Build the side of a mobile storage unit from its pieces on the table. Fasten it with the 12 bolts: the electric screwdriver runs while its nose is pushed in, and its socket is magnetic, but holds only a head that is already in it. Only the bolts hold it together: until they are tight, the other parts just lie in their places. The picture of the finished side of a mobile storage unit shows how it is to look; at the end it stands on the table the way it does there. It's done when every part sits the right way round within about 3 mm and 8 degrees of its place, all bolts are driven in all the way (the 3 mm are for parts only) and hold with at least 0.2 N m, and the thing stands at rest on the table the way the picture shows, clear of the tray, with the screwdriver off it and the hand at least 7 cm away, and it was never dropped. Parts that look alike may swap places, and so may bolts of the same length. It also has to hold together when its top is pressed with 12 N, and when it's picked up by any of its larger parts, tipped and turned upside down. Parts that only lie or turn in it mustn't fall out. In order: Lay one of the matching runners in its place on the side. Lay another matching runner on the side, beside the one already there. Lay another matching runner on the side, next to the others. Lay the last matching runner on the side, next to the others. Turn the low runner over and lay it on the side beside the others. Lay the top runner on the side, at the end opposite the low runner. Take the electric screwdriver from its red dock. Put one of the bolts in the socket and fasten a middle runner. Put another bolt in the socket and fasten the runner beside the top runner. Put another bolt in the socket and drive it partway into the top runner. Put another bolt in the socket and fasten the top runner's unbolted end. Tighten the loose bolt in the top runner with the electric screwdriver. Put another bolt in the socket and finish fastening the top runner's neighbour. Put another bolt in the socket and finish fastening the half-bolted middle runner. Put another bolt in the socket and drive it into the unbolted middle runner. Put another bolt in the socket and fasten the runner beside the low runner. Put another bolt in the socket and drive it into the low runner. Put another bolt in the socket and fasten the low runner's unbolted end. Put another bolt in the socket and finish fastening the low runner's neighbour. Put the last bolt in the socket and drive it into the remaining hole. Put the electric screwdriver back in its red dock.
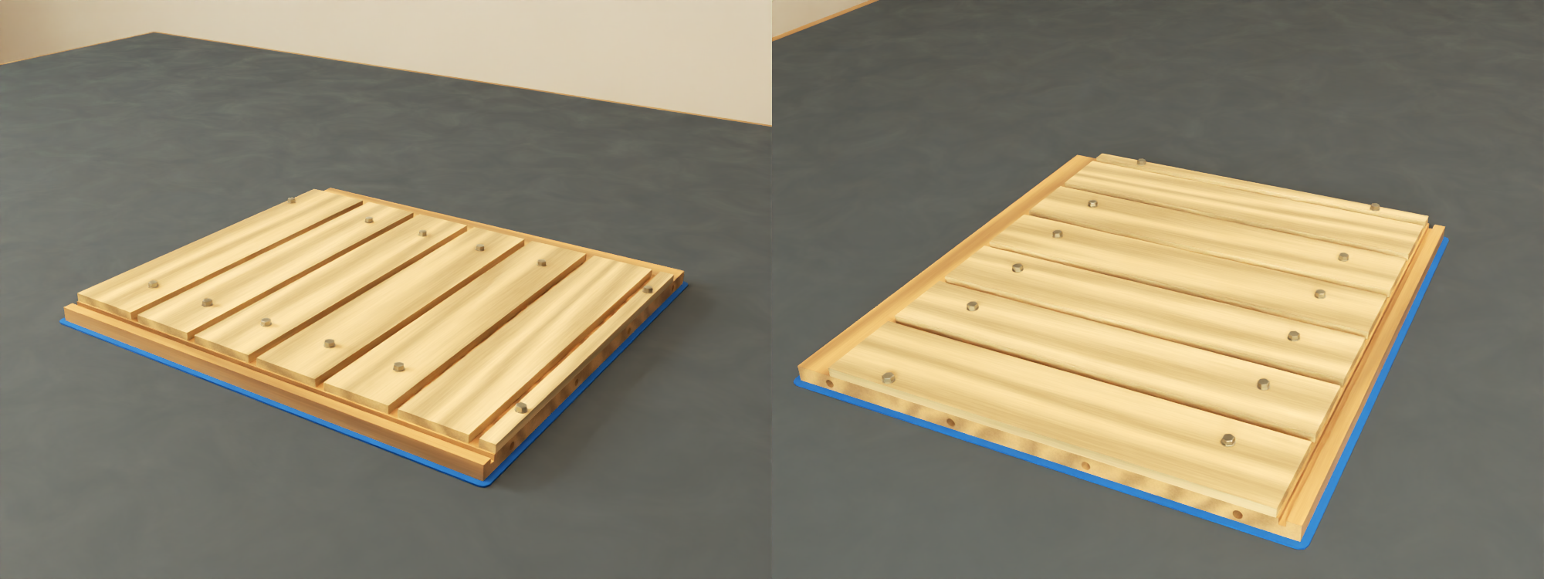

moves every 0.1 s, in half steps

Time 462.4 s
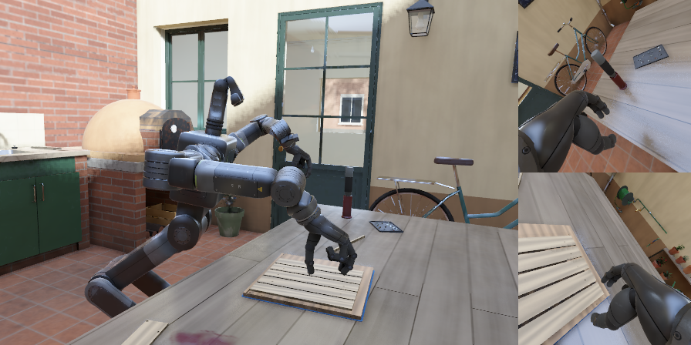C508 R536585459499600501599500513061t515509624i524585626m506585626r490540566l479539559e446532480 L550561666499600500408499461039t515480624i524426626m506426626r490460566l479461560e506510738

B459448423
B461450426
B463453431
B467457437
B472462445
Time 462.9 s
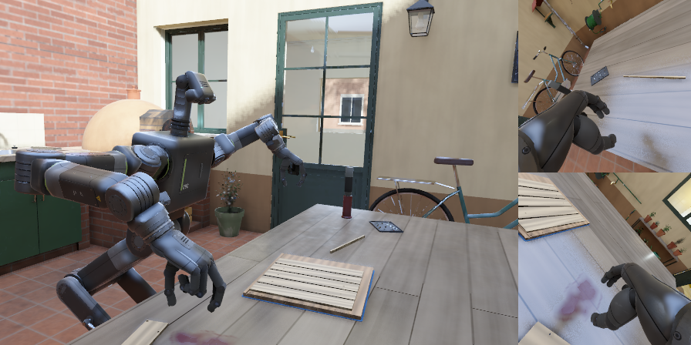C508 R466585418500600501599500486061t515509624i524585626m506585626r490540566l479539559e383532462 L534561614500600501401500487039t515480624i524426626m506426626r490460566l479461560e511510694

B477469455
B481475464
B487483475
B494491487
hold
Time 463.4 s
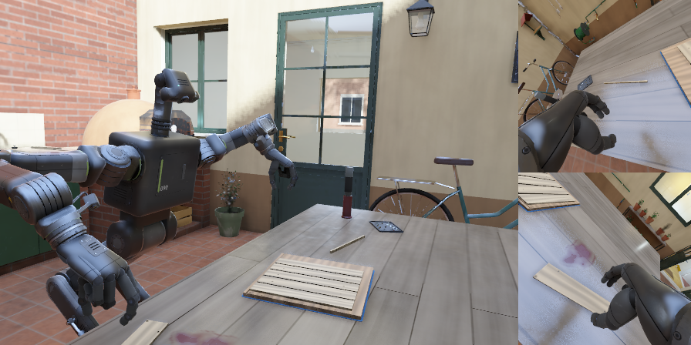C508 R438585408500600501597500476061t515509624i524585626m506585626r490540566l479539559e355532460 L525561597500600501400500497039t515480624i524426626m506426626r490460566l479461560e510510675

hold
hold
hold
hold
hold
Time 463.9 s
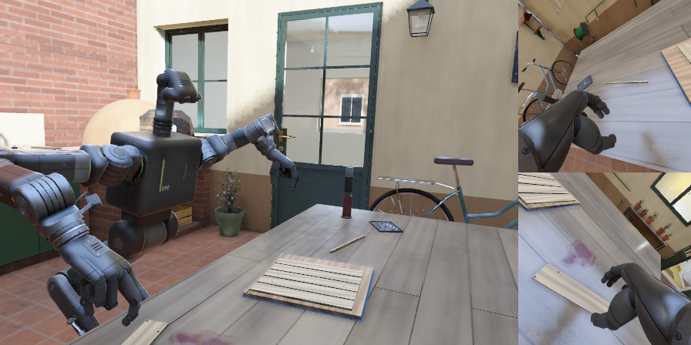C508 R439585408500600501597500477061t515509624i524585626m506585626r490540566l479539559e355532460 L526561596500600501400500496039t515480624i524426626m506426626r490460566l479461560e510510674

hold
hold
hold
hold
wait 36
R503504505
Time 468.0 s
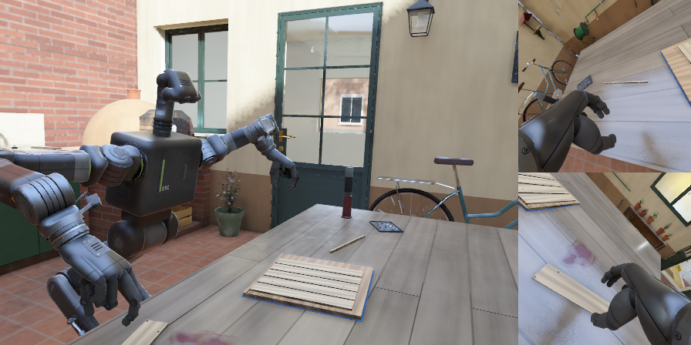C508 R439585408500600501597500477061t515509624i524585626m506585626r490540566l479539559e355532460 L526561597499600501400500496039t515480624i524426626m506426626r490460566l479461560e510510674

R508524512
R512542516
R514548515
R515548513
R516550514
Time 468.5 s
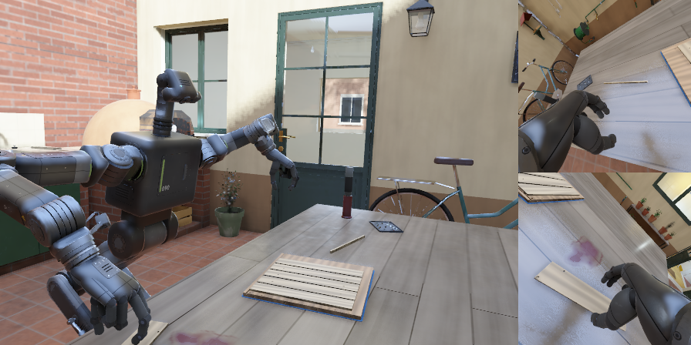C508 R442597412500600501597500477061t515509624i524585626m506585626r490540566l479539559e356534459 L526561597499600501400500496039t515480624i524426626m506426626r490460566l479461560e510510674

R515546513498500501500
R511538508
R506524504
R501510502
hold
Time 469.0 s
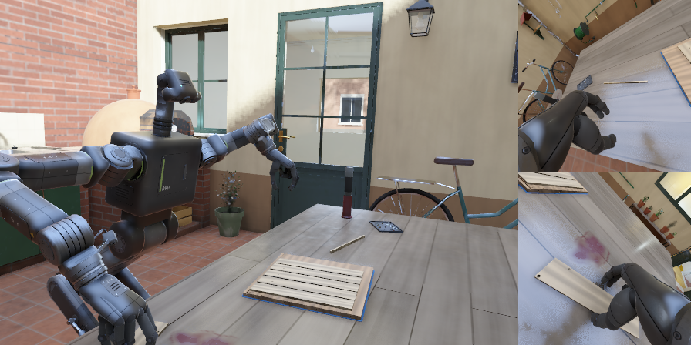C508 R444605413499600500597501477061t515509624i524585626m506585626r490540566l479539559e358536458 L526561597499600501400499496039t515480624i524426626m506426626r490460566l479461560e510510674

hold
hold
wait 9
R501502502
R500506504
R500510504
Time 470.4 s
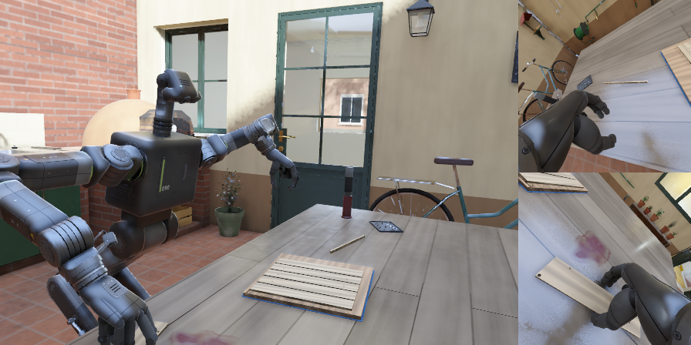C508 R444606413499600500597501477061t515509624i524585626m506585626r490540566l479539559e358536458 L526561597499600501400499496039t515480624i524426626m506426626r490460566l479461560e510510674

R500510504
R502510504
R499496503
hold
hold
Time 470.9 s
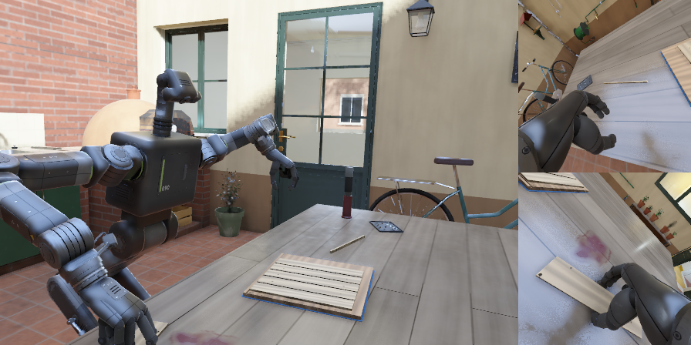C508 R444606413500600500597500476061t515509624i523585626m506585626r490540566l479539559e358536458 L526561597499600500400499496039t515480624i524426626m506426626r490460566l479461560e510510674

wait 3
Rt500503500i500499500m500498500
Rt500506500i500496500m500495500
hold
Rt500505500i500495500m500495500
Rt500504500i500495500m500495500
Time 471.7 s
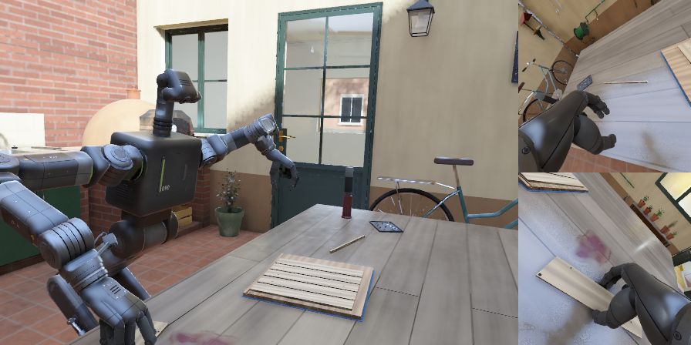C508 R444606413499600500597501477050t515515625i523580626m506579626r490540566l479539559e358536458 L526561597499600500400500496039t515480624i524426626m506426626r490460566l479461560e510510674

Rt500499500i500495500m500494500
Ri500495500m500494500
Ri500495500m500499500
Ri500494500
Ri500494500
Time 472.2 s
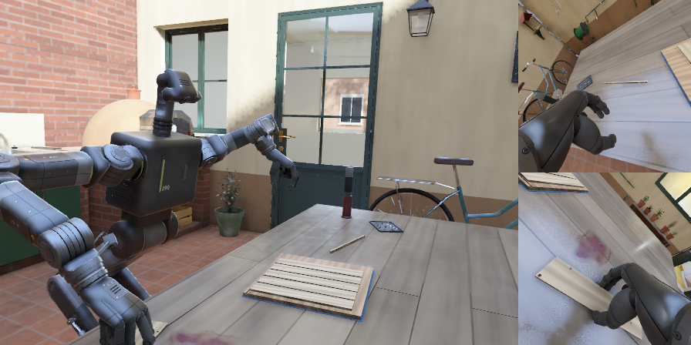C508 R444606413499600500597501477046t514513625i524573626m506575626r490540566l479539559e358536458 L526561597499600501400499496039t515480624i524426626m506426626r490460566l479461560e510510674

Rt501506499i500498499m500496499
Rt501510499i500498499m500494499r500500498l500501498
Rt501510499i500498499m500494499r500500497
Ri500496499r500500497l500500498
Rt500505500i500496500m500496500r500500497l500500498
